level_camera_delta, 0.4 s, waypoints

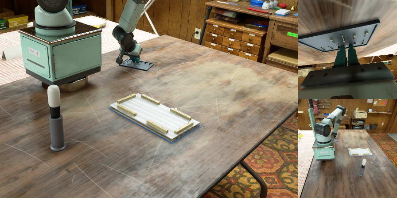R -34 633 1647, 26 74 62, -92 0 39, 11. Camera 655, 2 46 89, 100 -5 0

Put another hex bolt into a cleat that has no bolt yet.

R500500500500500500489
